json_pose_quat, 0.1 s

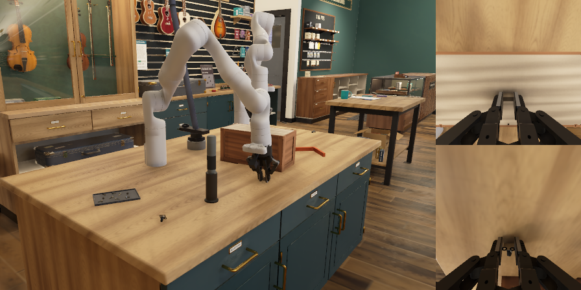R 560 -215 27, -4 25 -97, -99 -16 0, 20. L 392 -8 186, 0 0 -100, 99 11 0, 17. Camera 1226 -1304 464, -62 75 -24, 77 64 1
{"right": {"position": [0.560, -0.215, 0.027], "rotation": [0.084, -0.754, 0.644, 0.099], "gripper": 0.020}, "left": {"position": [0.392, -0.008, 0.186], "rotation": [0.001, -0.665, -0.746, -0.002], "gripper": 0.017}}

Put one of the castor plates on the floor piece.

{"right": {"rotation": [0.084, -0.755, 0.643, 0.098], "gripper": 0.000}, "left": {"position": [0.392, -0.006, 0.184], "gripper": 0.032}}
